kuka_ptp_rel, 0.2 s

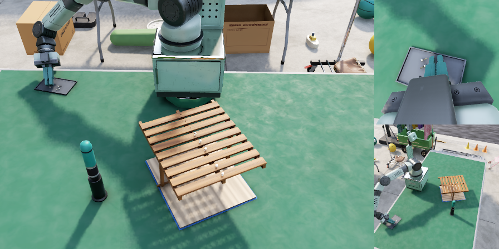R joints 122 87 32 55 9 70 -128, -24 -579 27, 75 15 -65, 19 -98 0, 6. Camera 1165 22 910, -73 -2 -68, -2 100 0

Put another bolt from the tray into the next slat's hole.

PTP_REL {A1 0.60, A2 -3.79, A3 0.25, A4 6.94, A5 0.67, A6 -3.81, A7 1.30}
GRIP(0.1)
